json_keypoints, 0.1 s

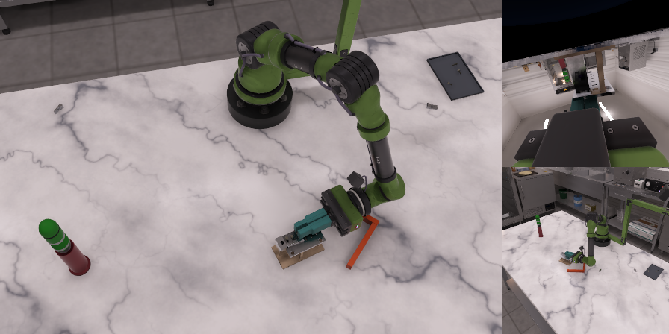R 405 6 78, 25 -97 -5, 97 25 0, 6. Camera 816 -187 1096, -49 10 -86, 20 98 0
{"arm": {"points": [375.0, 121.6, 84.1, 392.3, 2.3, 77.8, 417.5, 8.8, 77.9]}}

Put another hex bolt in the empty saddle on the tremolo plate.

{"arm": {"points": [374.9, 121.3, 84.2, 395.0, 2.8, 77.8, 414.4, 7.7, 77.8]}}
